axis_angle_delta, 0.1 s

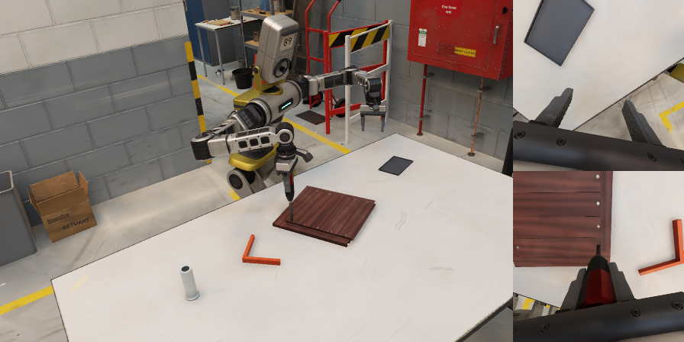R 352 -378 177, 0 0 -100, 27 -96 0, 32. L 399 271 139, 0 0 -100, -96 -29 0, 76. Base. Camera 1095 -1466 982, -55 68 -49, 81 58 -11

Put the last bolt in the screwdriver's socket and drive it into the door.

right position: 0.0 0.0 -0.5; rotation: -0.48 -0.85 -0.21 0.1; gripper: 0.0
left position: 0.0 0.0 0.0; rotation: 0.51 0.86 -0.06 0.1
